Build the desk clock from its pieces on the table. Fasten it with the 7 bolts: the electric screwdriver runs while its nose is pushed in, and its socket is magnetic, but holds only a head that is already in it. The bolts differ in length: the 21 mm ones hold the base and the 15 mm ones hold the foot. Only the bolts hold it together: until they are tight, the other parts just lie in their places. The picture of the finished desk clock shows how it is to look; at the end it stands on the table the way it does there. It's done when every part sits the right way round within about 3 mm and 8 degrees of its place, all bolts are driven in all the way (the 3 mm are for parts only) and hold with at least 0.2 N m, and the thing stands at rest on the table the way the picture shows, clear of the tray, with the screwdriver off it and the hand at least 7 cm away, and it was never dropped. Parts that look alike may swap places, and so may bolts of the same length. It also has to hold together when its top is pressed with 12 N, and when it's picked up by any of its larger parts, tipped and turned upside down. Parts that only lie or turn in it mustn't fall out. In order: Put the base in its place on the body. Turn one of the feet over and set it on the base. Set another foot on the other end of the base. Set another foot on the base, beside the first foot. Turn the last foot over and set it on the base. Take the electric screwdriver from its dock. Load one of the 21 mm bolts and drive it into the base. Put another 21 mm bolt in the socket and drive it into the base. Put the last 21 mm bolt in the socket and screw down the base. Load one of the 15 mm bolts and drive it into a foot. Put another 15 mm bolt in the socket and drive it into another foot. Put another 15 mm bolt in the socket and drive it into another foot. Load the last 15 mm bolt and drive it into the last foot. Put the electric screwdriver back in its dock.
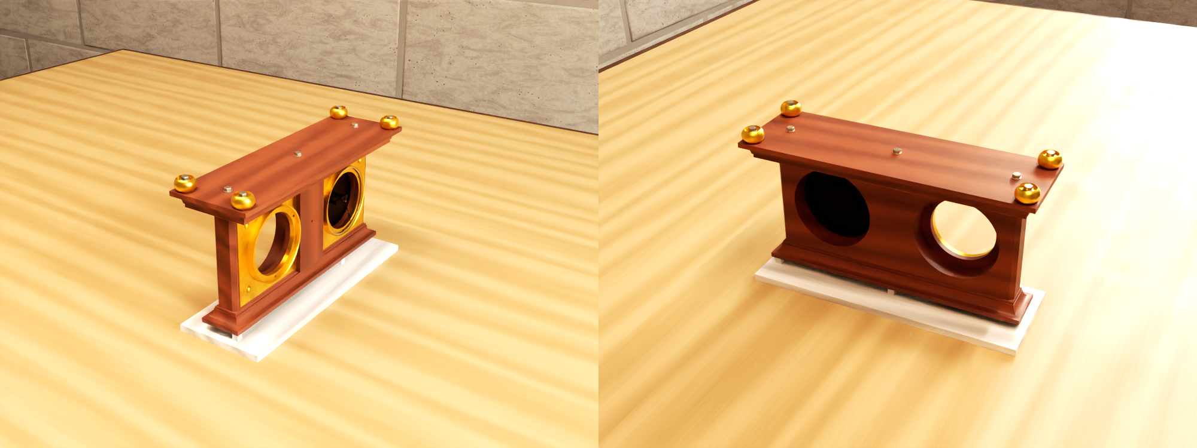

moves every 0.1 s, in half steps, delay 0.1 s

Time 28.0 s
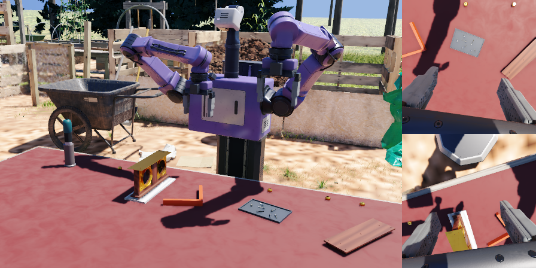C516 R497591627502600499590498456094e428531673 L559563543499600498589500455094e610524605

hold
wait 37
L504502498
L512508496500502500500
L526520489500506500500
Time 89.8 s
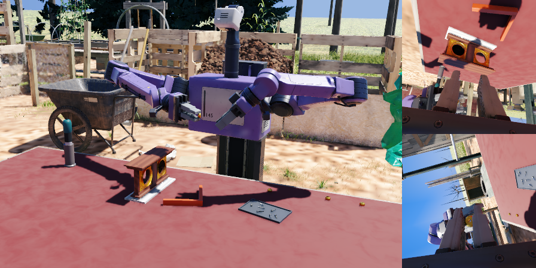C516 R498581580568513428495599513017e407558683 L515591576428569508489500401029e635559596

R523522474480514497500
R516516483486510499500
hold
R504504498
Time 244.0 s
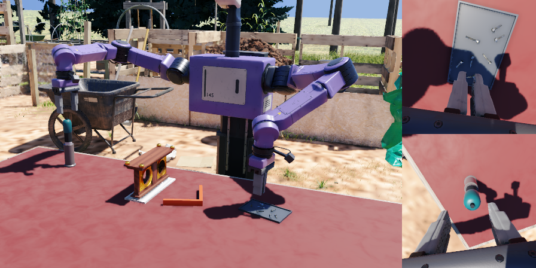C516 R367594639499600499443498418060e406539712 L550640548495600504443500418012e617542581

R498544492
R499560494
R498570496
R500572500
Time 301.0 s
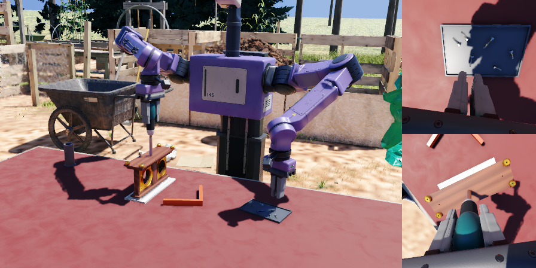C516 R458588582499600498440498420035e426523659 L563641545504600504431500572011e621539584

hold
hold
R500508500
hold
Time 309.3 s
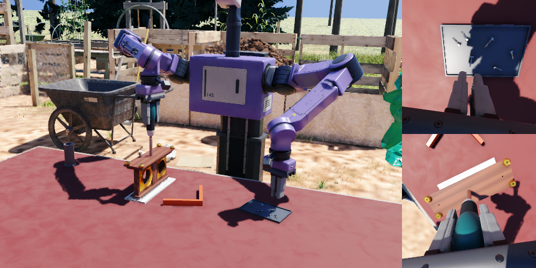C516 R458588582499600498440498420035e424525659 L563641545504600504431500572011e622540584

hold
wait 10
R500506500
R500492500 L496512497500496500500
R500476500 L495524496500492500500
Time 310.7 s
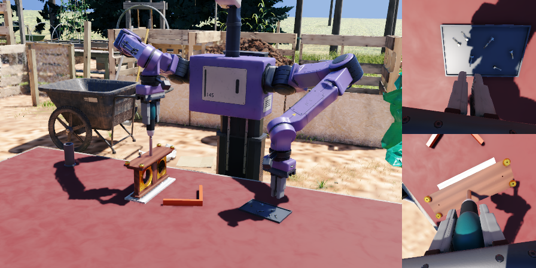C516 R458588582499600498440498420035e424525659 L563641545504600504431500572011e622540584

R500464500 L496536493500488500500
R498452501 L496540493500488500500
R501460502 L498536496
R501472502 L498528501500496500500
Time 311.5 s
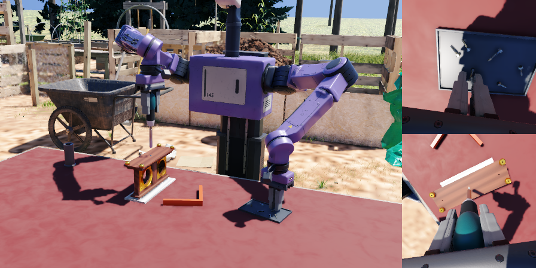C516 R458580582499600498440498420035e426522660 L562651544504600505425500567011e616542581

hold
hold
hold
L501500502500500500496
hold
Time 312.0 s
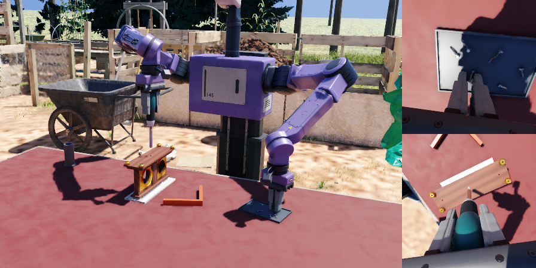C516 R458580582499600498440498420035e426522660 L562652544504600505425500567011e616543581

hold
hold
L499500498
L496500497
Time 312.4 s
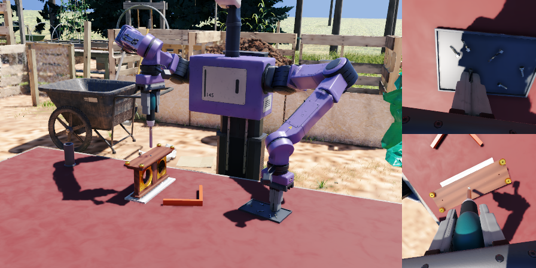C516 R458580582499600498440498420035e426522660 L562652544504600505425500567004e616543581

L495500496
L495502496e499508498
L497504495
L499506498
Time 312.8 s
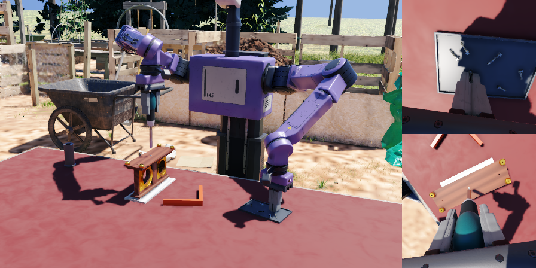C516 R458580582499600498440498420035e426522660 L561652543504600505425500567004e615543580

hold
hold
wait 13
L500500500500500500497
hold
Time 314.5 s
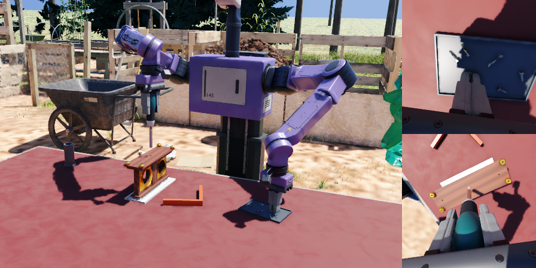C516 R458580582499600498440498420035e426522660 L561652543504600505425500567004e615544580

hold
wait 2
L500502500500500500507
hold
hold
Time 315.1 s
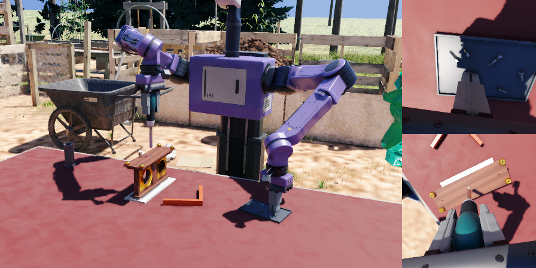C516 R458580582499600498440498420035e426522660 L561652543504600505425500567002e615544580

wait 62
L501500502
R509496495 L501494502
R522496490 L499484503498500501500
R544494481 L490470503496498505500
R566494474 L480460506490496507500
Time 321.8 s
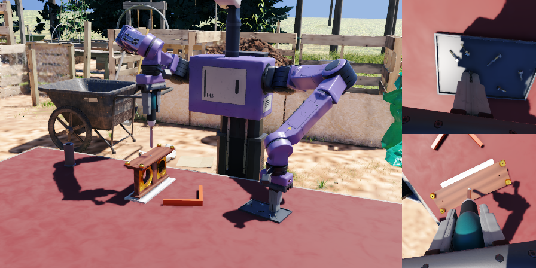C516 R460579581499600498440498420035e427522659 L561651543504600505425500567002e616544580

R587492463 L464454510484494513500
R600492454 L452454512478492518500
R604492449 L444456514473490521500
R605494451 L438458515468488524500e523488517
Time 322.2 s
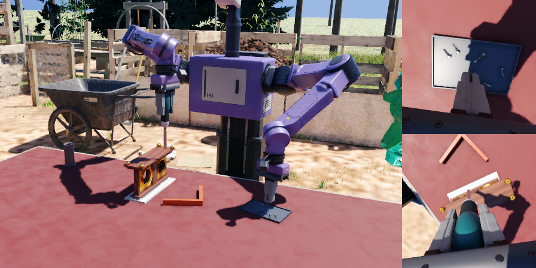C516 R474578575499600499440498420035e436521650 L555644544497600496423500564002e619540583

R596494456 L434460517466486525500
R586492461 L433462520466486525500
R565492472 L432464518466488525500
R544494481 L434468517466488525500e494508494
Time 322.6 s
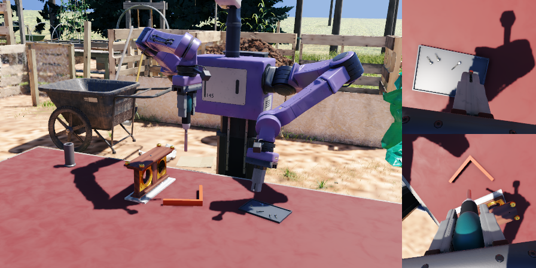C516 R492577566499600499440498420035e451523640 L543636546484595474418501557002e622537586

R524496490 L435472514463488524500
L436474516462488522500
L436472516462488522500
L435470519462486522500
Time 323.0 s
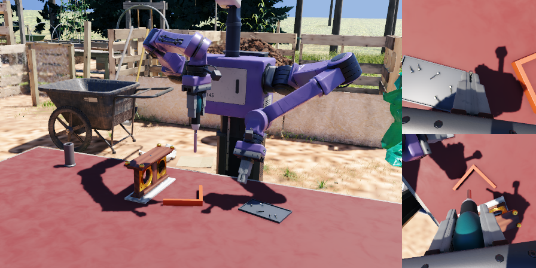C516 R498577564499600498440498420035e457524638 L531630549474584452414501550002e619539583

L437470518461486521500e439526467
L438472519461486521500
L438474519460488519500
L439474521460488519500
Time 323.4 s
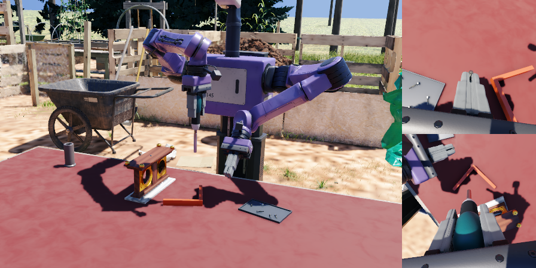C516 R498577564499600498440498420035e457524638 L520624551469566432409501542002e609542578

L439476521459488517500
L440478523458486515500e401564480
L441482525458486515500
L442484524460486514500
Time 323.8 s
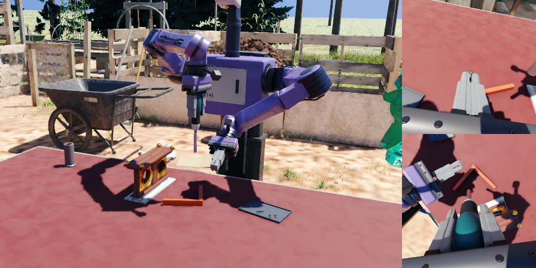C516 R498577564499600498440498420035e457524638 L509619555469543415406501535002e591550573

L446486522461488512500
L454490520466490509500e438580511
L466494516474492507500
L479496511482496505500
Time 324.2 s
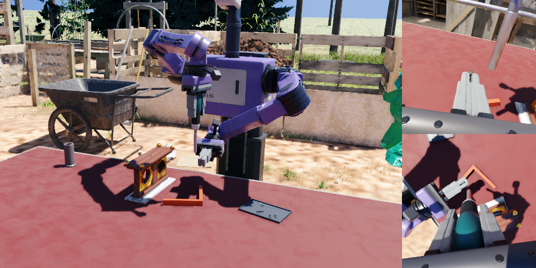C516 R498577564499600498440498420035e457525638 L499616559474519406404501527002e576565573

L489496506490498503500
hold
hold
hold
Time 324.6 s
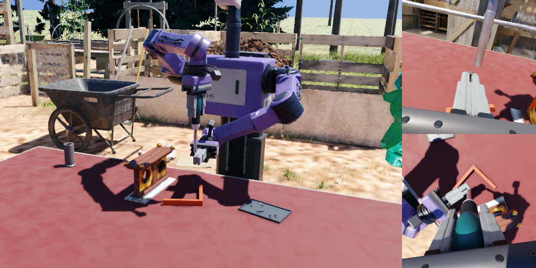C516 R498577564499600498440498420035e457525638 L496615560475511404403501525002e572571574

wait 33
R502500499
R505502497
R507504496
R508506498
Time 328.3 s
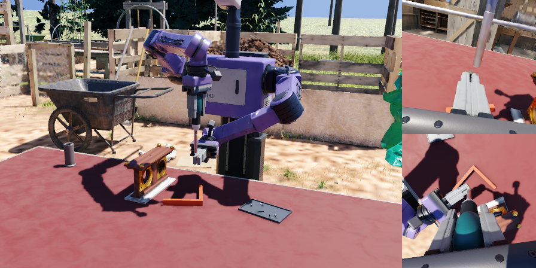C516 R498577563499600498440498420035e458525637 L496615560475511404403501525002e572571574

R506508499
R502508499
R500508500
R499508498
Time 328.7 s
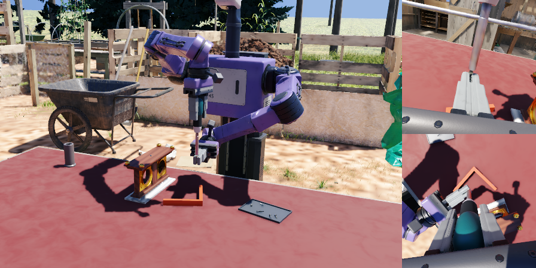C516 R499579563499600498440498420035e458526637 L496615560475511404403501525002e572571574

R502506499
R502506499
R501506502
R501508502 L498498501498500501500
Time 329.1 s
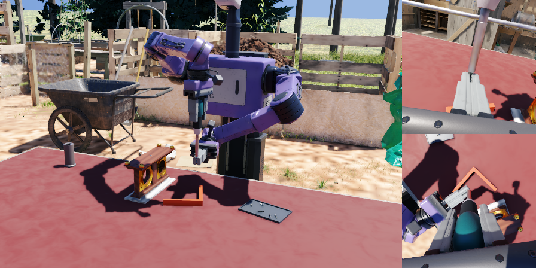C516 R499580563499600498440498420035e458526636 L496616560475512404403501525002e572571574

R501510502 L498496501
R501510502
R501510502
R500506500
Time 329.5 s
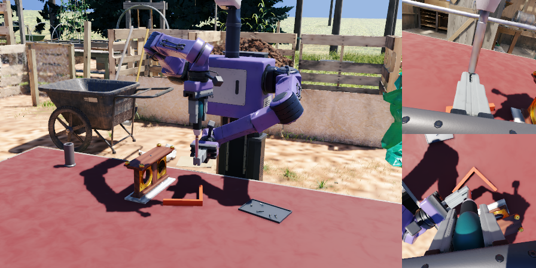C516 R499581563499600499440498420035e458527636 L496616560475512404403500525002e572571574

R500500500
R500496500
R500494500
hold
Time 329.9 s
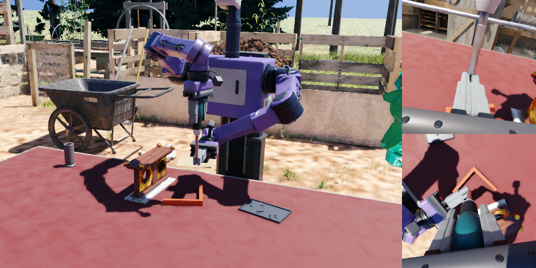C516 R499581563499600499440498420035e458527636 L496616560475511404403500525002e572571574

hold
R500498500
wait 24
L501500502500500500514
L501500502500500500509
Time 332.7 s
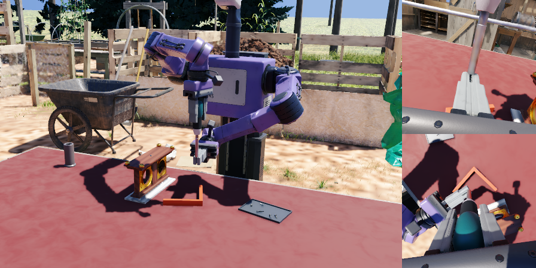C516 R499581563499600499440498420035e458527636 L496615560475511404403500525002e572571574

R500496500
hold
hold
hold
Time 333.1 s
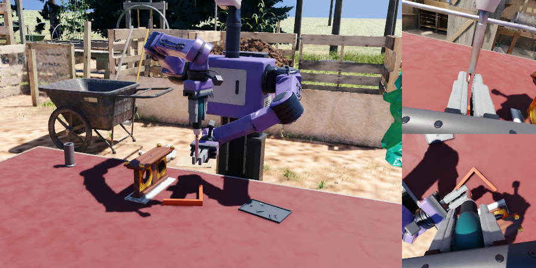C516 R499581562499600498440498420035e458527636 L496615560475511404403500525011e572571574

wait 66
R501496502
R501490502 L501498506
R499482503 L507498512502500499500
R494472510 L511496517508500498500
R486468521 L517494516516500496500
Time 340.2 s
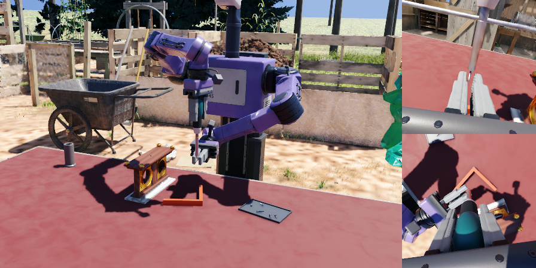C516 R499579563499600498440498420035e458526637 L496615561475511404403501525011e573571574

R472470537 L521490509524502494500
R458474554 L524490503531502490500
R445484570 L526488493537502489500e549438490
R436494579 L527488488539502488500
